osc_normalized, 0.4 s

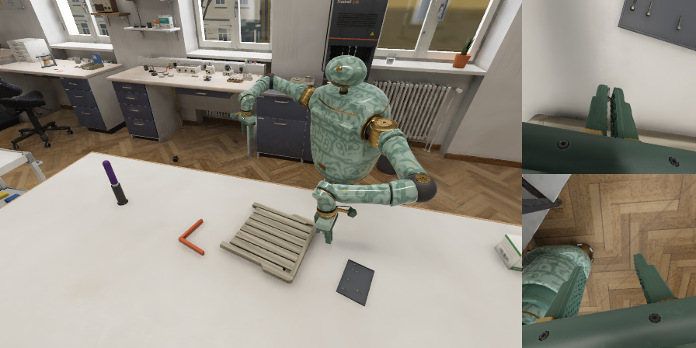R 412 -391 151, 0 1 -100, 17 -98 -1, 58. L 453 396 72, -11 19 -98, 85 53 1, 6. Base. Camera 977 821 823, -39 -71 -58, -88 47 0

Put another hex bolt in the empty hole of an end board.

[0.000, 0.000, 0.000, 0.000, 0.000, 0.000, -0.05, 0.022, -0.390, 0.079, -0.570, -0.360, -0.002, 1.00, 0.000, 0.000, 0.000]
